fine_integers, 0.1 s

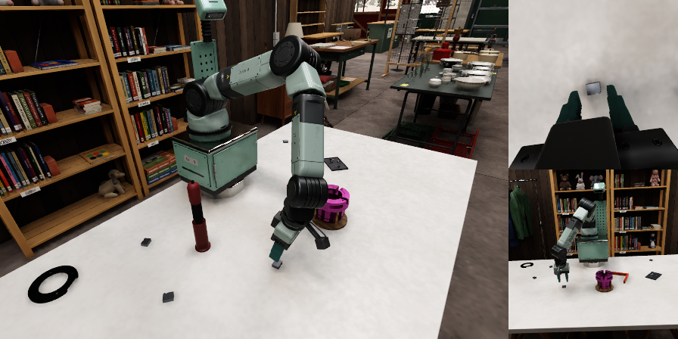R 424 -199 61, -29 -3 -96, -9 100 0, 40. Camera 724 -660 628, -55 67 -50, 78 63 -3
42428,-19899,6062,1329,-28466,249,4022

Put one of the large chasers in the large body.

42426,-19904,5326,1351,-28488,248,4022
